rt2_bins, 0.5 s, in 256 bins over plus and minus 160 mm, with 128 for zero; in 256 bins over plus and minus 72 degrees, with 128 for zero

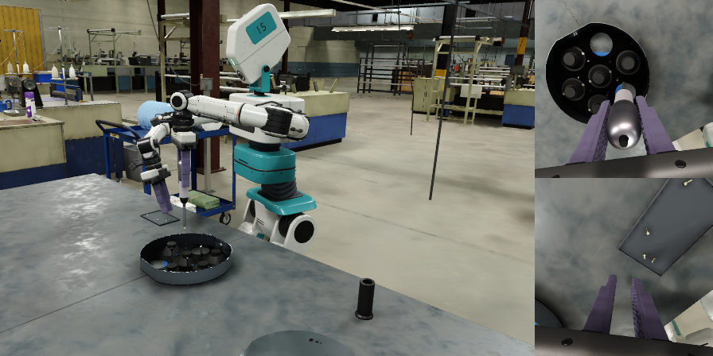R 451 -38 829, -20 24 -95, -75 -66 -1, 22. L 479 244 1019, 1 0 -100, -10 -100 0, 36. Base. Camera 932 1531 1409, -49 -83 -27, -86 50 3

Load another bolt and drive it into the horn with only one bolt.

0 146 90 118 90 95 192 232 165 208 129 128 128 128 254 128 128 128
